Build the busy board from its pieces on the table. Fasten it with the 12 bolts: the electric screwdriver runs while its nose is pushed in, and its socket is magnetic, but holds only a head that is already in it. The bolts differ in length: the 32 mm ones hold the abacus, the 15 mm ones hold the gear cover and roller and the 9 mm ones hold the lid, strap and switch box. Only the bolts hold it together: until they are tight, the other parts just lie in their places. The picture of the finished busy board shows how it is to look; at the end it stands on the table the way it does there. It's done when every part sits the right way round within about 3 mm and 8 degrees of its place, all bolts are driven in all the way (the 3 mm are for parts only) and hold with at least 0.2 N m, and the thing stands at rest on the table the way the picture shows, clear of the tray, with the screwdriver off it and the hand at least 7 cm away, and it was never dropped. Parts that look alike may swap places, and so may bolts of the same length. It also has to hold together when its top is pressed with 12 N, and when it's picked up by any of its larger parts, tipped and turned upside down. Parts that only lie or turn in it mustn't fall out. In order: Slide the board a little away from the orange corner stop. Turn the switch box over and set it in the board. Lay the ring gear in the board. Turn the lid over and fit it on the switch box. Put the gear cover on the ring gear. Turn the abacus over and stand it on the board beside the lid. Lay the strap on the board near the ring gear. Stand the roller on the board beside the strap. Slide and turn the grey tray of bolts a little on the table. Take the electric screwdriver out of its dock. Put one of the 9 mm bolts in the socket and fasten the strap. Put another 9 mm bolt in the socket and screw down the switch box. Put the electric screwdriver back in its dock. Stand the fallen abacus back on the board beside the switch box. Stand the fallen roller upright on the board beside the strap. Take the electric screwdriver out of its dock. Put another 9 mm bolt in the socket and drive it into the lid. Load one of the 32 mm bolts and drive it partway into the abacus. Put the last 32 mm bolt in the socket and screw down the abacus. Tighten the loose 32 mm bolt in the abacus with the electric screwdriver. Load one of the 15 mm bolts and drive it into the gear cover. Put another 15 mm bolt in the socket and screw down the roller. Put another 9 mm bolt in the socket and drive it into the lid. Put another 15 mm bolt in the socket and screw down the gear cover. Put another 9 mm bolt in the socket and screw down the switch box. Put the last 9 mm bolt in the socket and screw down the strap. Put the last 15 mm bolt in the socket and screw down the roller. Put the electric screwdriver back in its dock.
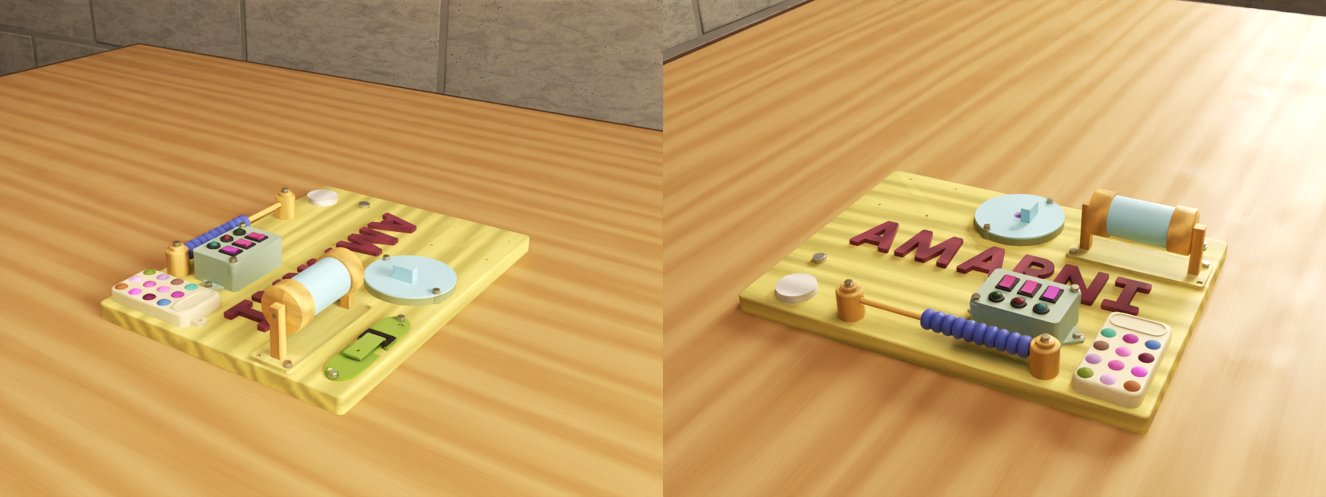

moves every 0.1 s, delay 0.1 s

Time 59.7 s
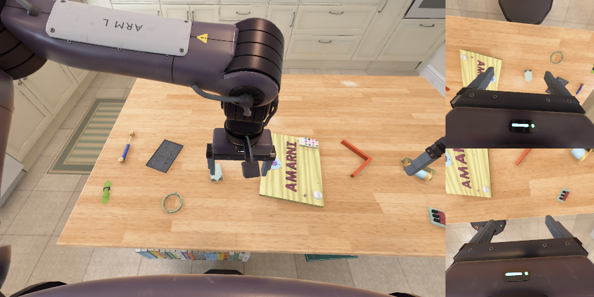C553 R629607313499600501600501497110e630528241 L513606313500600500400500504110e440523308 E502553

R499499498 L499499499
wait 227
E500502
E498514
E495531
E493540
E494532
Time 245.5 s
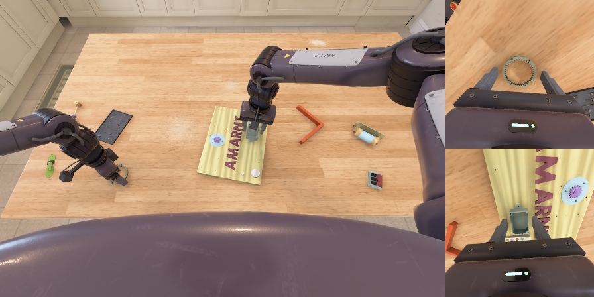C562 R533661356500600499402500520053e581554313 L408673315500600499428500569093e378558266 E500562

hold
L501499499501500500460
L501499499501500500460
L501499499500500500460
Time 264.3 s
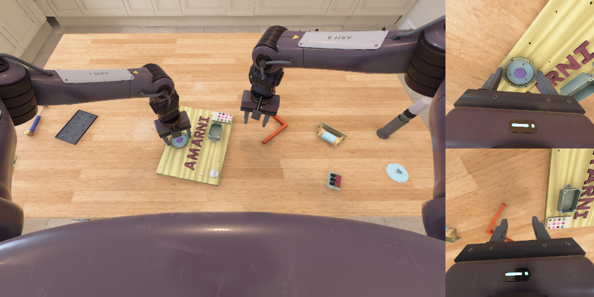C562 R532649356500600499402500520053e584548312 L461670350500600500592499539073e415560307 E500562

hold
hold
hold
hold
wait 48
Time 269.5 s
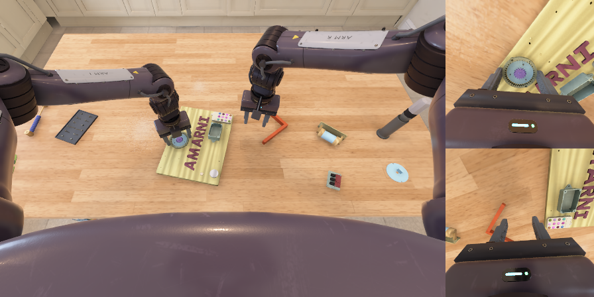C562 R532649356500600499402500520053e584548312 L461670351501600500592499539073e415560307 E500562

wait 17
L500500498500500500514
L500499499500500500509
hold
hold
hold
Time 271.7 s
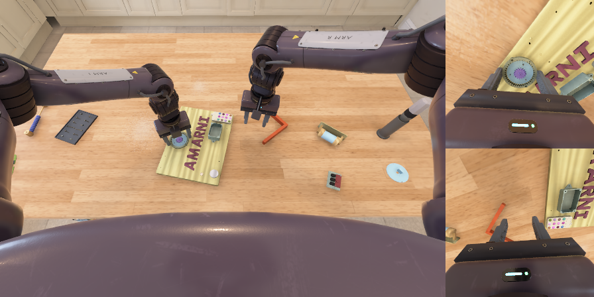C562 R532649356500600499402500520053e584547311 L461670350501600500592499539077e415560306 E500562

hold
hold
L500498499
L500496498
L500490498
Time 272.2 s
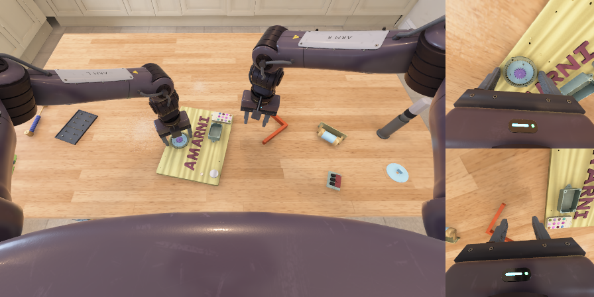C562 R532649356500600499402500520053e584547311 L461669350501600500592499539082e415560306 E500562

L500483499
L500480499
L500483499
L500489499
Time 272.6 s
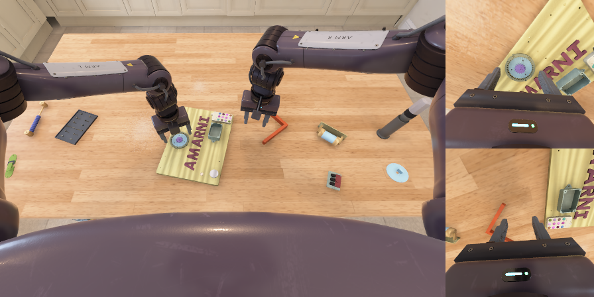C562 R532649356500600499402500520053e584547311 L461663350501600500592499539082e413557306 E500562

hold
hold
hold
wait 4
L500499499
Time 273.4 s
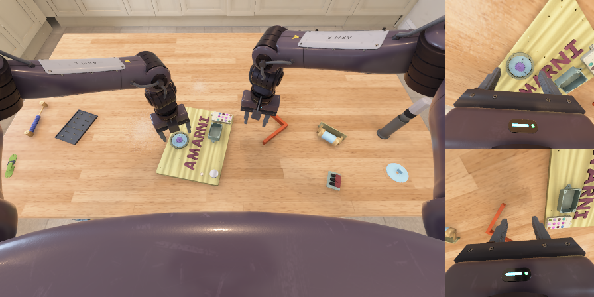C562 R532649356500600499402500520053e584547311 L461661350501600500592499539082e412556306 E500562

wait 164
L500498499
L500493499e503494502
L500487499
L501480499
L500476498
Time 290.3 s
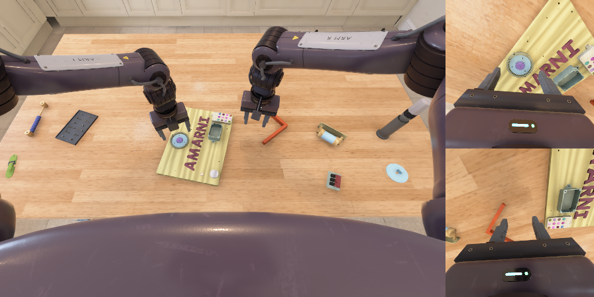C562 R532649356500600499402500520053e584548311 L461658350501600500592499539082e412554306 E500562

L500478498
L500484498
L500492499
hold
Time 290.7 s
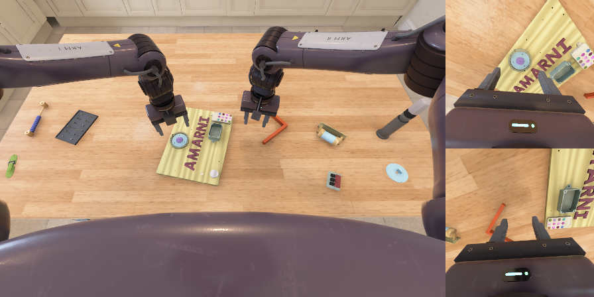C562 R532649356500600499402500520053e584548312 L461650350501600501592499539082e410550305 E500562

hold
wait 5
B500499500
B500490500
B500476500
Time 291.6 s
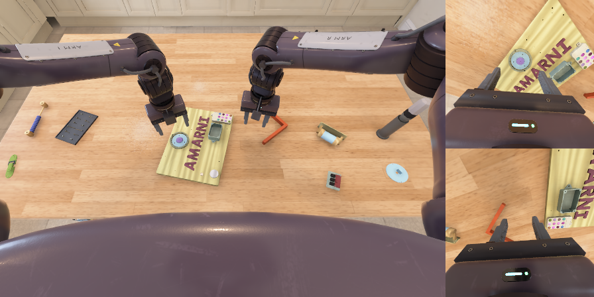C562 R532649356500600499402500520053e584548312 L461650350501600500592499539082e410549305 E500562

B500462500
B500452500
B500448500
B500450500
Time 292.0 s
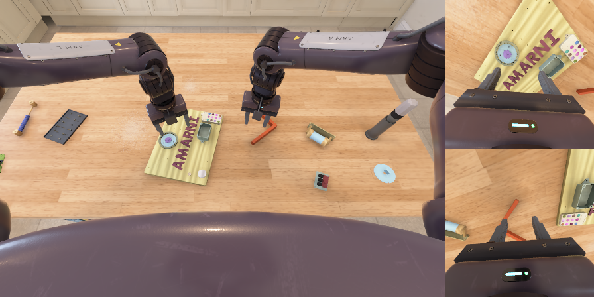C562 R534649356500600499402500521053e586548311 L462650350501600500592499539082e412549305 E500562

B500458500
B501472501
B501487501
L495500499
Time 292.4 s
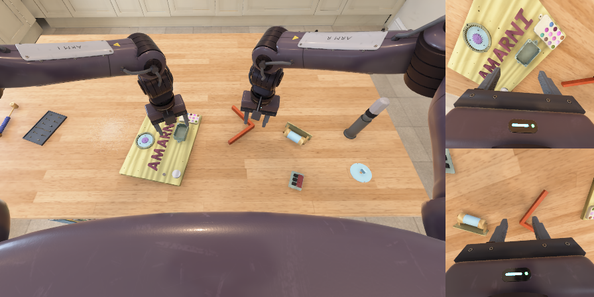C562 R531649356499600499402499520053e581548312 L459649350500600500592500539082e407549305 E500562

hold
hold
hold
hold
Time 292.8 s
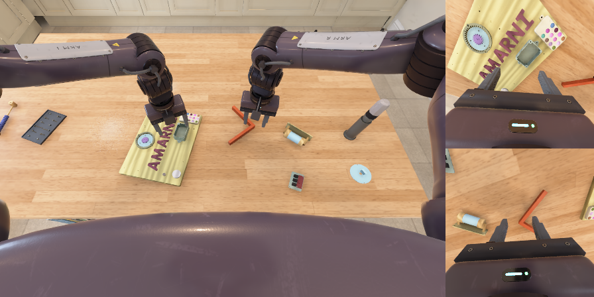C562 R533649356500600499402500520053e585548311 L461650350501600500592499539082e411549304 E500562

hold
hold
hold
hold
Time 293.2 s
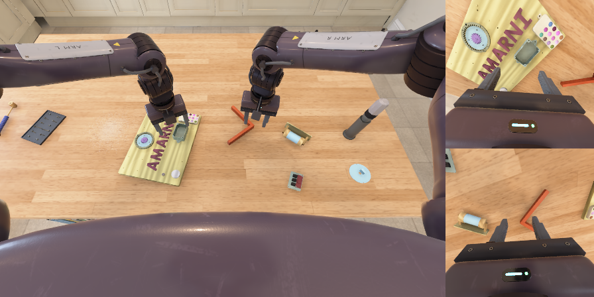C562 R532649356500600499402500520053e583548312 L460650350501600500592499539082e409549305 E500562

hold
hold
hold
hold
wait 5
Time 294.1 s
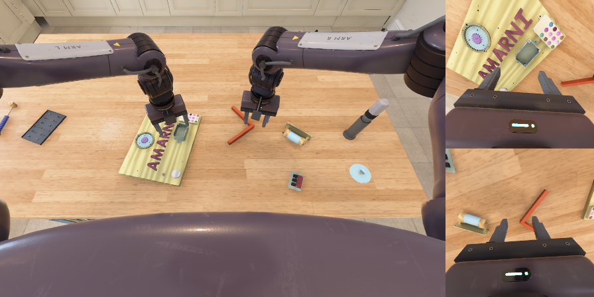C562 R532649356500600499402500520053e584548312 L461650350501600500592499539082e410549305 E500562

hold
R502500497
R505501493
R509502487500501500505
R515504479500502500500
R520507471500503499504
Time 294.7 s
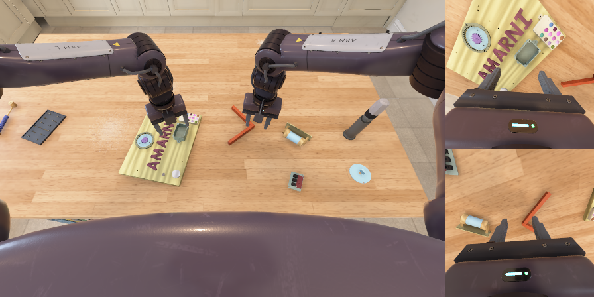C562 R534650353500600499402500521053e587548310 L461650350501600500592499539082e410549304 E500562

R524509466500504499500
R526509465500504499500
R527509464500503499500
R526509463499503500503
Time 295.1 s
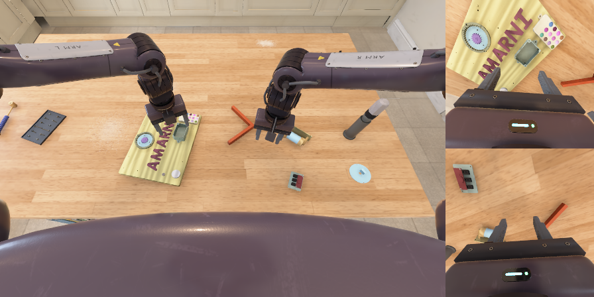C562 R544653340501600499404501526057e599549305 L460650350501600500592499539082e410549305 E500562

R526508463499504500500e525501481
R526508463500504499505
R525507463500503499500
R524507463500503499500
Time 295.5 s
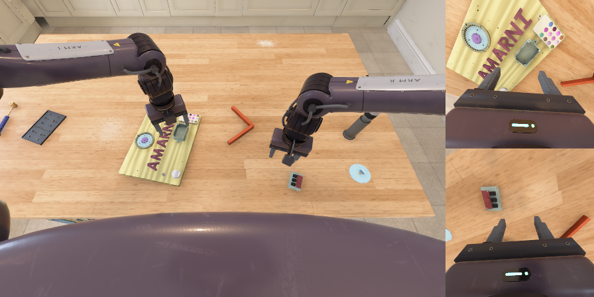C562 R556657324502600498405502531062e611550295 L460650350501600500592499539082e409549305 E500562

R521507466500503499500
R517507472499503499500
R513504479
R508502487500501500504
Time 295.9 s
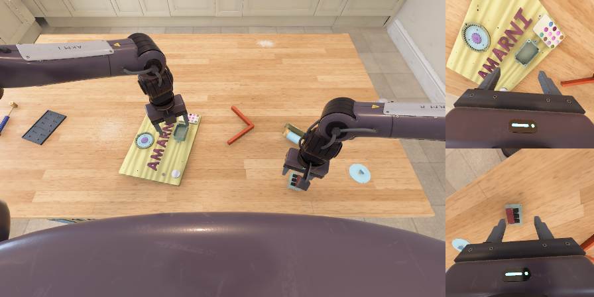C562 R565661310503600498407503536062e620552285 L460650350501600500592499539082e409550305 E500562

hold
R500500498
R499499499
hold
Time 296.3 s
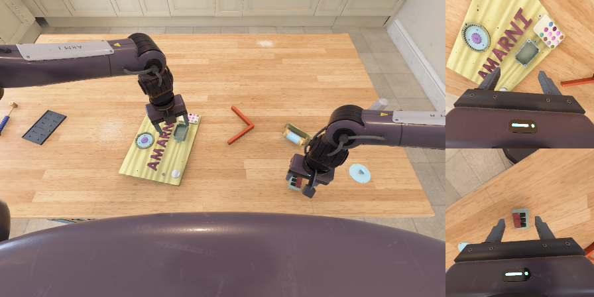C562 R567661307502600498407503536066e623553282 L460650350501600500592499539082e409550305 E500562

hold
hold
hold
R500499499500500500503
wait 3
R500500499500500500503
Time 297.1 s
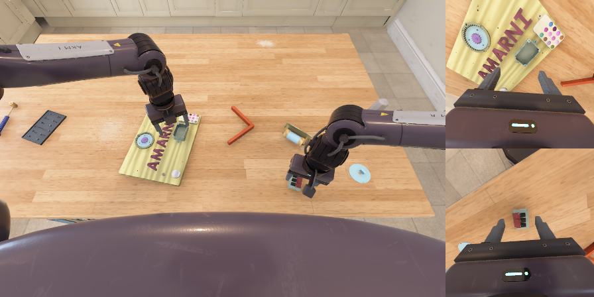C562 R567661306502600498407503536069e623553282 L460650350501600500592499539082e409550305 E500562

R500500499500500500494
hold
R499499499
R499499499500500500504
hold
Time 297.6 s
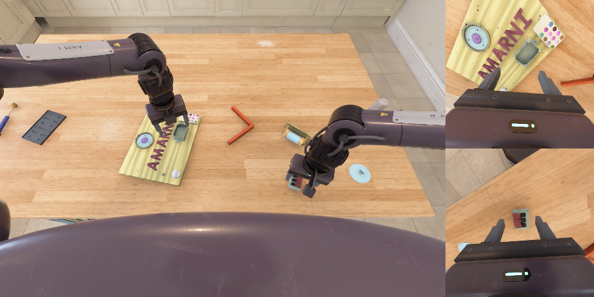C562 R567661306502600498407503536062e623553282 L460650350501600500592499539082e409550305 E500562

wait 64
R500500500
R501503501
R502507504
R503512507
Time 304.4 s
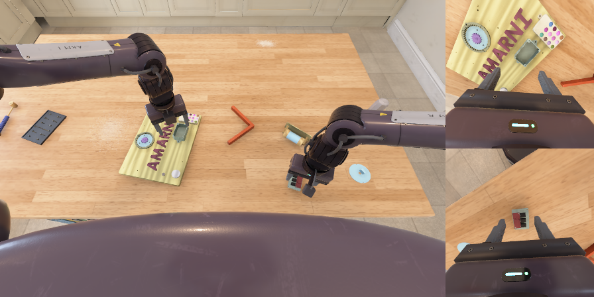C562 R568663307502600497407503536063e623553282 L460650350501600500592499539082e410550305 E500562

R503516509e496511504
R503516507500499500500 Le502501501
R502515504
R501513501
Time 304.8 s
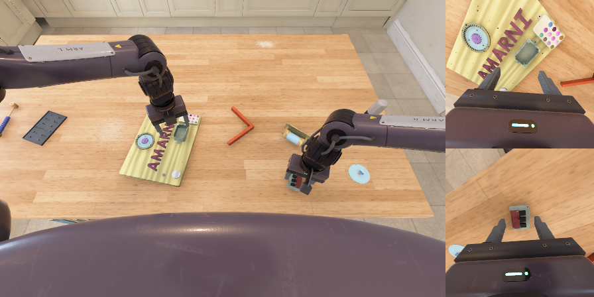C562 R569670311502600497407503536063e621557283 L460650350501600500592499539082e410549305 E500562

R500509500e496501506
R500507499
R499504500
R499502499
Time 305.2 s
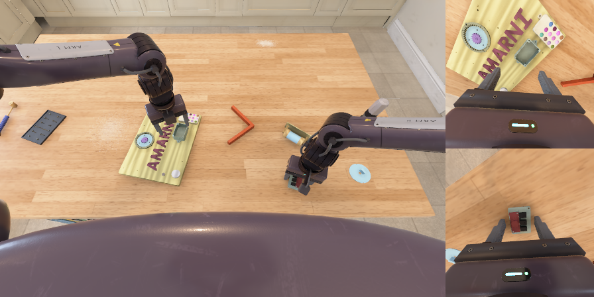C562 R569674311502600497407503536063e620558285 L460650350501600500592499539082e409549305 E500562

R500501499
hold
R500501499500500500460
R500501499500500500460
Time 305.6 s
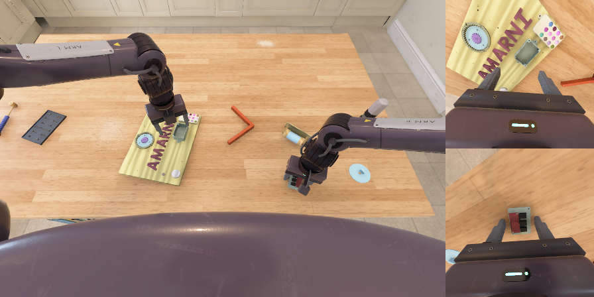C562 R569674311502600498407503535062e620559285 L460650351501600500592499539082e409550305 E500562

R500501499500500500460
hold
hold
R501500498499501499460
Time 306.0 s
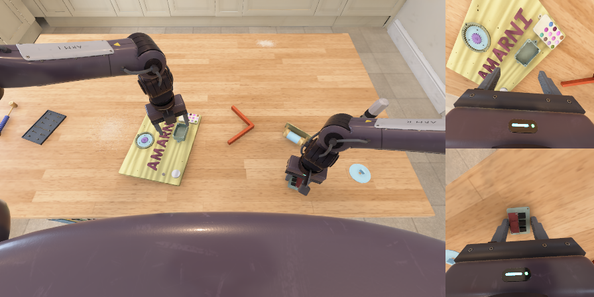C562 R569674311501600498406502535044e620559284 L460650350501600500592499539082e410550305 E500562

R501500498499501499490
R501500498500500499490
R501500498500500499490
hold
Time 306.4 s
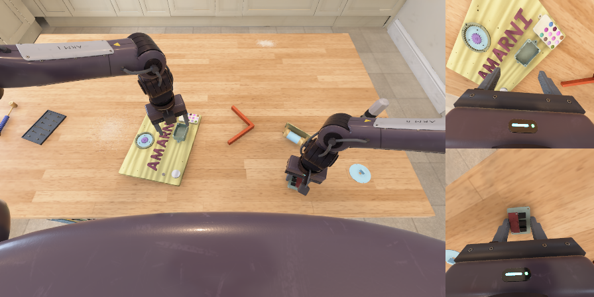C562 R569674311502600498407502536044e620559285 L460650350501600500592499539082e410550305 E500562

hold
hold
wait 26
R501498499 L502499498500501497500
R501494499 L505498498501501493500
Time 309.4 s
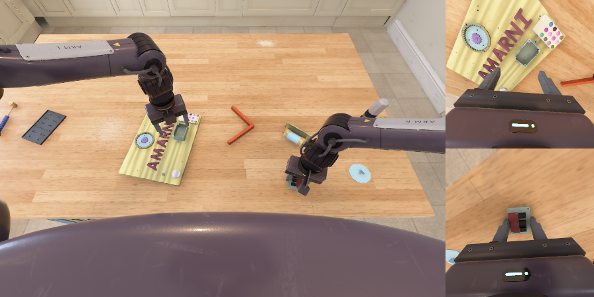C562 R569674311502600498407503536044e620559285 L460650350501600500592499539082e410550305 E500562

R499487500 L508496497502502488500
R497480502500501501500 L512494497502503483500
R491476504500504505500 L515492497502503479500
R484474509499508510500 L516491497502504477500
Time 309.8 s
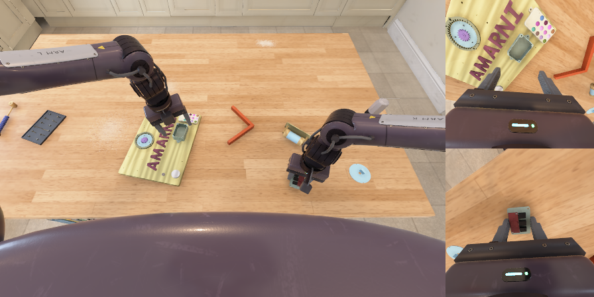C562 R569669311502600497407503536044e621557283 L464648350518598502592483536082e402551300 E500562

R474476513497513516500 L517490497503504476500
R465477518496517520500 L518490497503503476500
R460479521494519523500 L518490497504503476500
R458480523492520525500e498503502 L517489498504503476500
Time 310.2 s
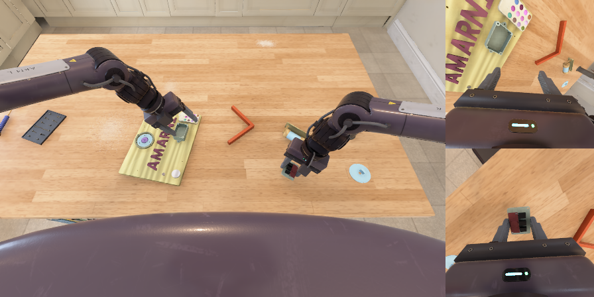C562 R558659317479598495417485553044e624555279 L472645349551586504582451530082e392556291 E500562

R457480523490520526500 L516489497504503476500
R458480523488519526500 L516488497505503476500
R459479523486517525500 L515489496504503476500
R458477523485516525500 L514487497505502476500
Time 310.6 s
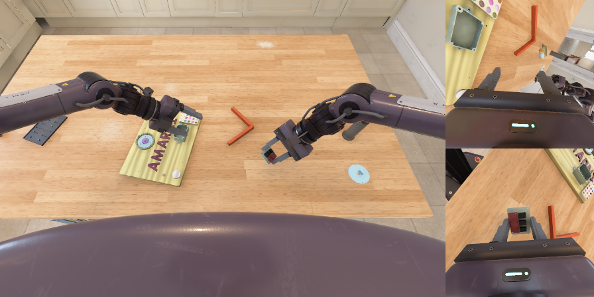C562 R540652327443582493446469578044e623559280 L480642348578562505560423522082e388563284 E500562

R458477523484515525500 L514487496505502476500
R459477522482514525500 L514487495505501477500
R460476522481512526500 L514487496505501477500
R462476522480510525500e482528513 L513487496505501476500
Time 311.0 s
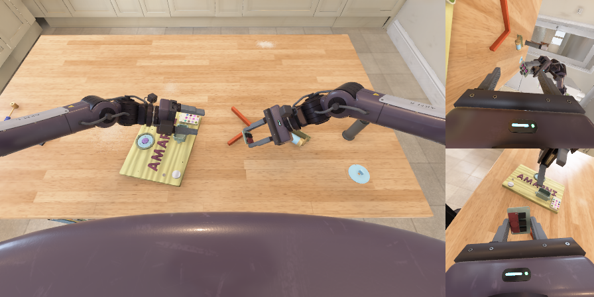C562 R521642337416553492476477594044e619567284 L486636347595531506530406514082e388572280 E500562

R465477521481508523500 L511488496505501478500e510530498
R469479518483506520500 L509490497504500481500
R478485513487504515500 L507491498503500486500
R487491507492502509500 L506496497502500491500
